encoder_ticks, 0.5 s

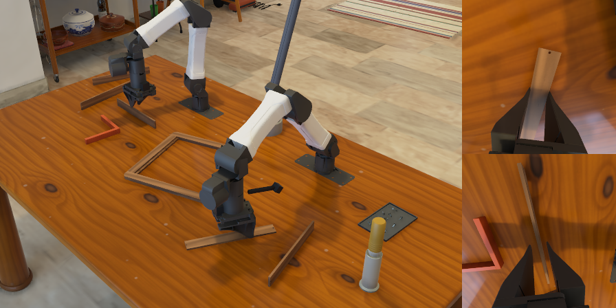R joints -20 -7 126 61 90 -108, 275 -424 56, 0 0 -100, -100 4 0, 28. L joints -4 41 74 66 90 -32, 458 354 12, -1 1 -100, 47 89 0, 31. Camera 1321 1198 1026, -58 -61 -54, -72 69 -2
1816,1970,3481,2743,3072,816,28,2000,2516,2885,2798,3076,1684,31

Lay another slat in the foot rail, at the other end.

1821,1989,3518,2689,3069,819,28,2004,2503,2840,2851,3076,1683,21
